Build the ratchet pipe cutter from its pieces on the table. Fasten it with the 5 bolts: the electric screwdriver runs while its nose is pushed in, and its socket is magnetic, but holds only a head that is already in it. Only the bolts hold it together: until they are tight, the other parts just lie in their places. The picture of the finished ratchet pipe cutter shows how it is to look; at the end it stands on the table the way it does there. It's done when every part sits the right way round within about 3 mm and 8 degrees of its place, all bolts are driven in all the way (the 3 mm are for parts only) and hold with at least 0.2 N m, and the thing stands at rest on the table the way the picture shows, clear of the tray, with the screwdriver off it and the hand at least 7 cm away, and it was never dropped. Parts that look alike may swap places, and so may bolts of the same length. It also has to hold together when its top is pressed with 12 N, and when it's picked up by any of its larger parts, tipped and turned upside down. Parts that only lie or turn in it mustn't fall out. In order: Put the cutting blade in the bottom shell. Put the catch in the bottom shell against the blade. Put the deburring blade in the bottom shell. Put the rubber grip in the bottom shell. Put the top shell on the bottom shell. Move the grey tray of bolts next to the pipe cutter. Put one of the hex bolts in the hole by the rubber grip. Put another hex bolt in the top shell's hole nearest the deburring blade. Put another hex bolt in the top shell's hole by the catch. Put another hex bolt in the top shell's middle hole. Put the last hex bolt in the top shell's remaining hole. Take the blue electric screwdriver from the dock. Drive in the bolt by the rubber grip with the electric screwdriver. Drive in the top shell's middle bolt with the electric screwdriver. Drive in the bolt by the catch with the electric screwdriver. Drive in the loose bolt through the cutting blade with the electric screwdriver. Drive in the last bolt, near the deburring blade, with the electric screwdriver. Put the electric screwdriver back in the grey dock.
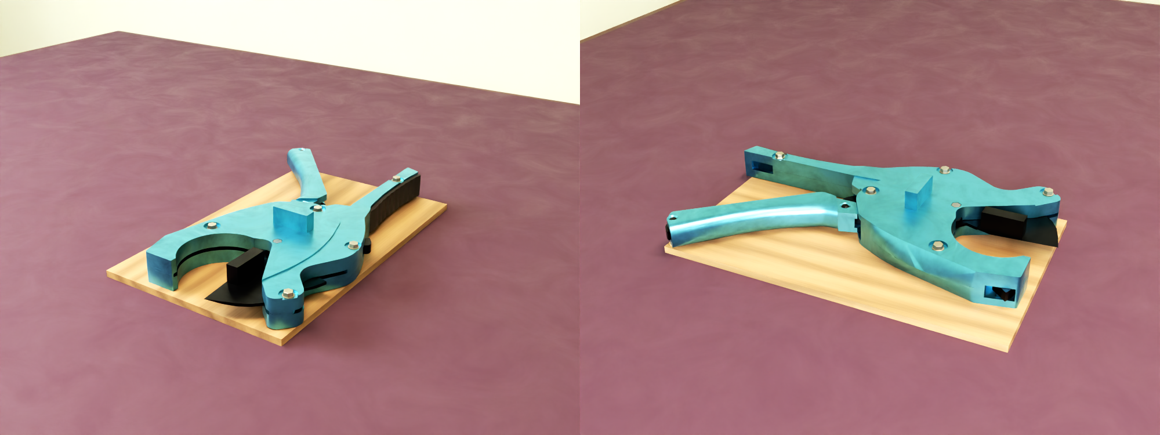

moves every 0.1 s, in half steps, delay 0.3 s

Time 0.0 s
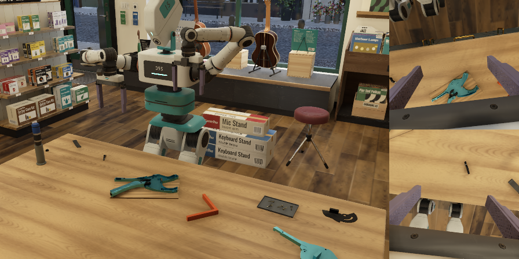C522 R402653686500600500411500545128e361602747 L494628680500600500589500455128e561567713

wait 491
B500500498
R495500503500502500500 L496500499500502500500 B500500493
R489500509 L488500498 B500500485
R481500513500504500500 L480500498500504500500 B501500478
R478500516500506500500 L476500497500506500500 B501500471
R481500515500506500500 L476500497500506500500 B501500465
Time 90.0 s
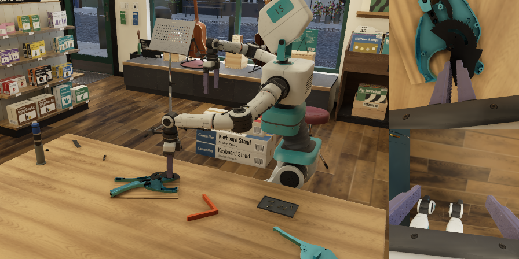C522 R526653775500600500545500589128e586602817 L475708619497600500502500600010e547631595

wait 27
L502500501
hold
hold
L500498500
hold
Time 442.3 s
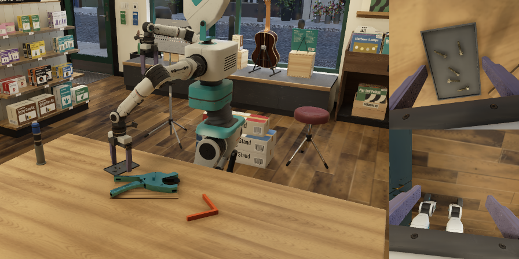C522 R433638824500600500545500589128e493587865 L414718659500600500574500433108e463599637

L500458500
L500460500
L500474500
L500488500
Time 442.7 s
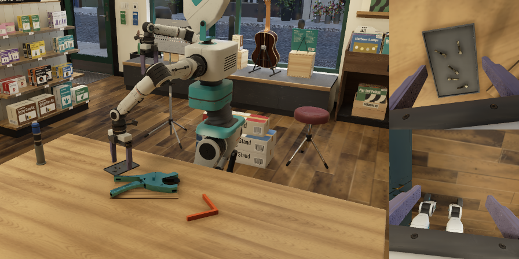C522 R433638824500600500545500589128e493587865 L414715659500600500574500433108e464596636

hold
hold
hold
hold
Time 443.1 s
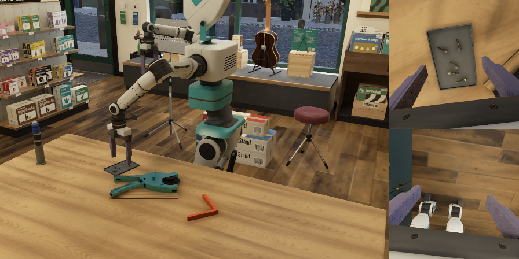C522 R433638824500600500545500589128e493587865 L414709659500600500574500433108e467592636

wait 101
L503500499500498500495
L512500495503494499500
L526500490506490495480
L546502481511484491500
L560504477517476486479
L569506476522468484500
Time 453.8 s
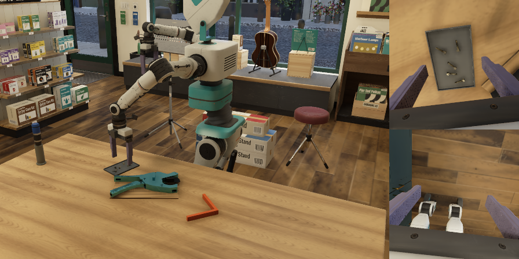C522 R433638824500600500545500589128e493587865 L416708658501600502576500435095e467592636

L567506479526464483476
L553504485530462484500
L537502495531460487479
L517504505533460489500
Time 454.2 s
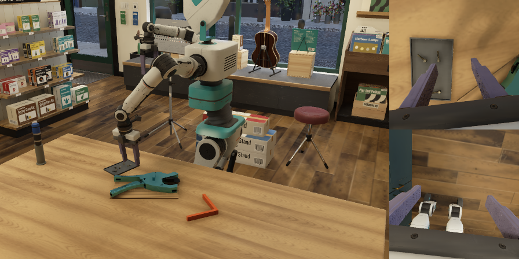C522 R433638824500600500545500589128e493587865 L429710653509598516588500452056e471587636

L498506514532460491492
L478506524533460494500
L462506532532462498500
L446506539532462500500
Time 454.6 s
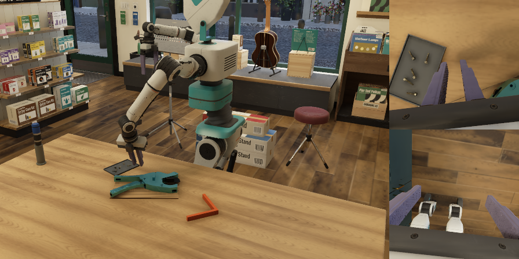C522 R433638824500600500545500589128e493587865 L435710653508590542598500480016e474589634

L434506544529464501500
L434504542524470503500
L444502537520476504503
L462502526511484504500
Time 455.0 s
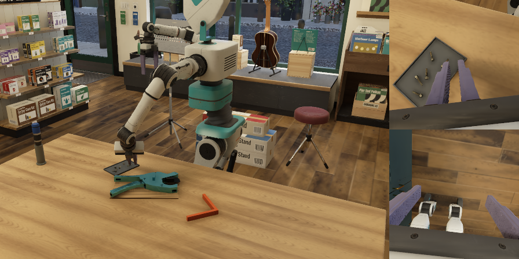C522 R433638824500600500545500589128e493587865 L426712660495577563600500509016e471597634

L479502514506490502500
L490500505
L496500501502498501496
hold
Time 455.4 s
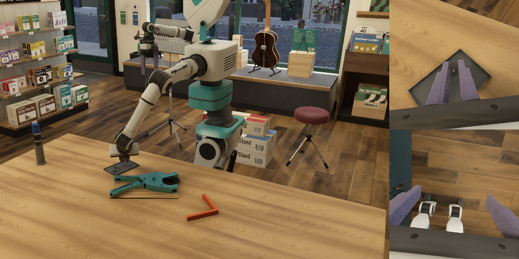C522 R433638824500600500545500589128e493587865 L415712667483569570597500524017e466603635

L502500501
hold
hold
hold
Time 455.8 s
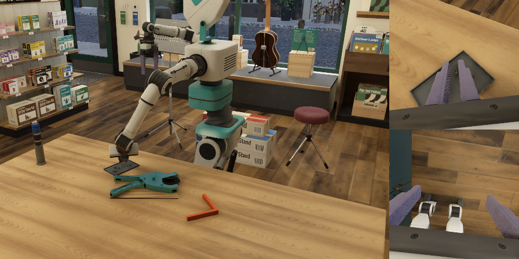C522 R433638824500600500545500589128e493587865 L414712667482568571597500525015e465604636

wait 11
L500502500500502500503
L500508500
L502516501
L502520501
L501518498500502500495
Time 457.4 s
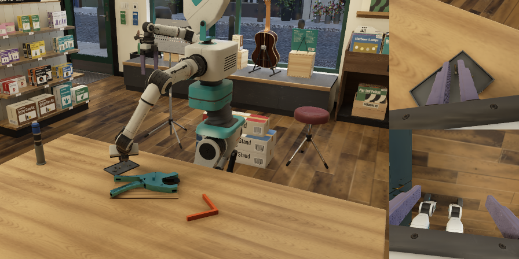C522 R433638824500600500545500589128e493587865 L415712667482568571597500525015e465604636

L501512498
L500506500
hold
hold
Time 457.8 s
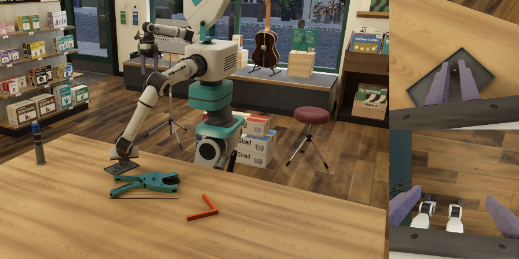C522 R433638824500600500545500589128e493587865 L415716667483568571597500524018e463607637

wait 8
L502506501498500499487
hold
hold
L501506498
hold
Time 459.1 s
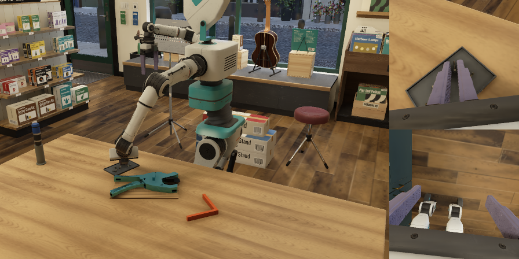C522 R433638824500600500545500589128e493587865 L415716667483568572597500523013e462607637

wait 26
L501504498
L501502498
L501496498
L499490497
L499484497496500499500
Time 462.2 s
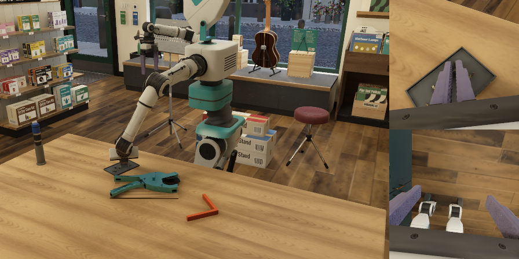C522 R433638824500600500545500589128e493587865 L415716667483568572597500523008e462607637

L502482494492500498500
L505484485484502497500
L506486475475504494500
L507488464467504492500e533466489
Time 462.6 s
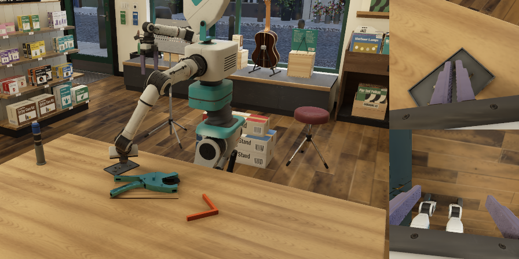C522 R433638824500600500545500589128e493587865 L415714667483570570597500523008e464605636

L507490458463506492500
L508490456461506492500
L508494454459506491500
L506492456458506493500
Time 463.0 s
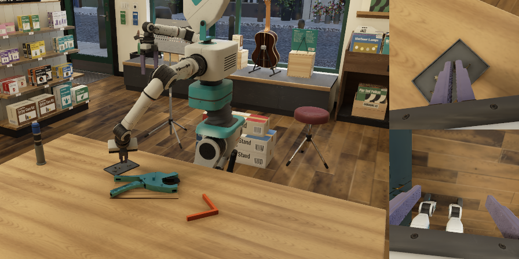C522 R433638824500600500545500589128e493586865 L416711660489583555598500521008e470598634

L506492456458504493500
L505492458456504492500
L503492457456506492500
L504492455458506493500
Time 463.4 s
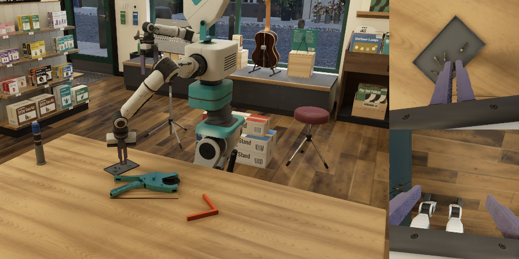C522 R433638824500600500545500589128e493586865 L418709651496596527599500517008e472590634

L506492454458504495500
L509492452458504495500
L506490454458506495500
L504490455458506495500
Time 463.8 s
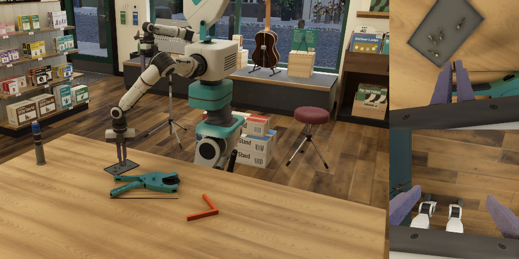C522 R433638824500600500545500589128e493586865 L419707641502600496599499513008e469585636

L504492455457506497500
L505494458461506498500
L505496466467504498500
L502500475475502498500
